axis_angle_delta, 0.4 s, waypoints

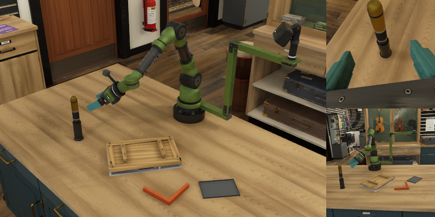R 485 -138 214, 41 -71 -57, -86 -50 0, 92. Camera 1329 1145 1051, -61 -61 -50, -71 70 0

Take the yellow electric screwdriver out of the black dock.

position: 1.0 -1.7 -2.3; rotation: 0.02 0.03 -1.00 0.5; gripper: 8.0
